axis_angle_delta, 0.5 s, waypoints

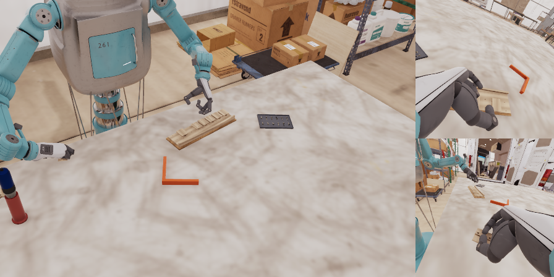R 420 -344 64, -39 38 -84, 55 83 12, 0, tips 18 36 106, 19 54 108, 7 45 63. L 461 180 102, 12 -82 -56, -87 -36 34, 30, tips 16 -16 107, 16 -78 107, 7 -44 74. Base. Camera 1553 -586 1060, -61 47 -64, 58 82 6

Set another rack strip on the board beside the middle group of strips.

right position: 3.0 12.8 4.5; rotation: 0.78 0.25 -0.58 26.1; gripper: 0.0; thumb: 0.0 0.4 -0.2; index: 0.1 -0.5 -0.2; middle: 0.0 0.0 0.0
left position: 0.3 -4.5 3.1; rotation: -0.79 0.52 0.34 35.0; gripper: 2.9; thumb: 0.0 0.0 0.0; index: 0.0 0.0 0.0; middle: 0.0 0.0 -0.1
